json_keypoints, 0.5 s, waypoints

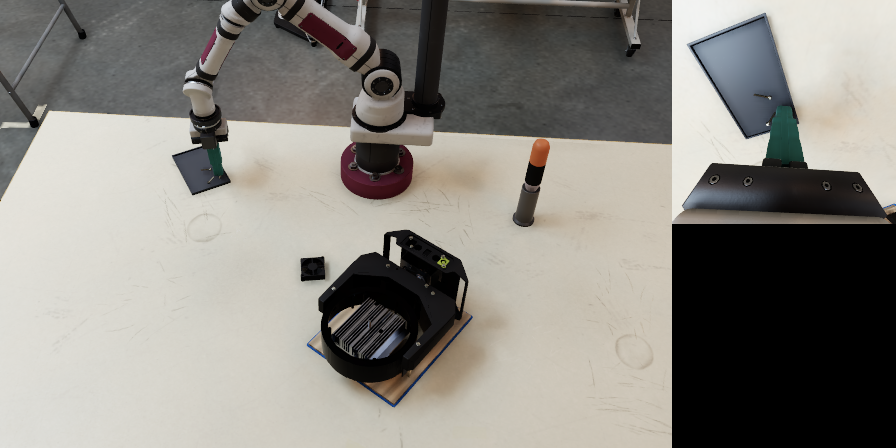R 38 -371 22, 1 6 -100, -15 99 5, 0. Camera 1338 30 1267, -68 -6 -73, -9 100 0
{"arm": {"points": [37.0, -377.8, 141.4, 39.4, -380.9, 21.0, 36.4, -361.2, 22.1]}}

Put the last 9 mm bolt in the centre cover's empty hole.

{"arm": {"points": [37.0, -378.1, 138.3, 40.3, -386.1, 17.6, 35.4, -354.5, 19.6]}}
